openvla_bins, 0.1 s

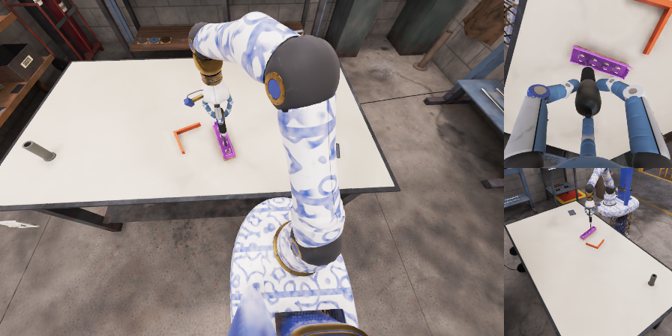R -115 -186 667, 0 48 88, -16 -87 47, 29, tips 0 -23 145, 20 11 146, -19 11 146. Base. Camera 701, 0 -48 -88

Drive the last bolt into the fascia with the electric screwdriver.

128 128 129 128 129 129 25 128 128 128 128 128 128 128 128 128 128 128 128
